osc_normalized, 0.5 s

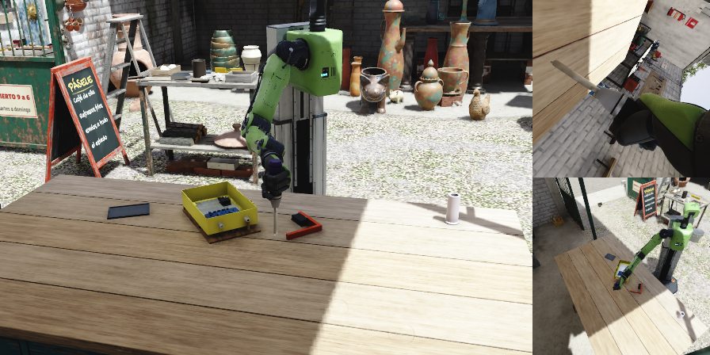R 669 -608 1011, 43 -90 -11, 89 44 -11, 0, tips 36 63 103, 20 35 71, 5 34 70, -9 30 66. Base. Camera 1873 -1265 1590, -81 45 -37, 50 87 -3

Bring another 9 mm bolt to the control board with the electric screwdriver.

[-0.024, 0.145, 0.006, -0.024, 0.005, 0.059, 1.00, 0.000, 0.000, 0.000, 0.000, 0.000, 0.000, 0.006, 0.000, 0.000, 0.000, 0.000, 0.000, 0.000, 0.000, 0.000]
